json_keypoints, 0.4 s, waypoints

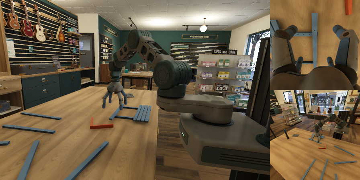R 561 -326 89, 0 0 -100, 70 -72 0, 146, tips 0 -82 158, 83 0 158, 0 83 158, -82 0 158. Base. Camera 277 583 398, 16 -96 -21, -99 -17 4
{"arm": {"points": [560.7, -326.2, 208.7, 502.6, -267.1, 88.7, 618.5, -385.7, 88.8], "thumb": [0.0, -81.9, 157.9], "index": [83.0, 0.0, 157.8], "middle": [0.0, 82.9, 157.8], "ring": [-82.2, 0.0, 158.0]}, "base": [0.0, 0.0, 0.000]}

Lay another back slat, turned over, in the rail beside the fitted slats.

{"arm": {"points": [560.5, -331.2, 199.7, 514.4, -284.5, 79.7, 606.2, -378.3, 79.7], "thumb": [0.0, -63.9, 157.4], "index": [64.3, 0.0, 157.3], "middle": [0.0, 63.7, 157.2], "ring": [-64.8, 0.0, 157.4]}}
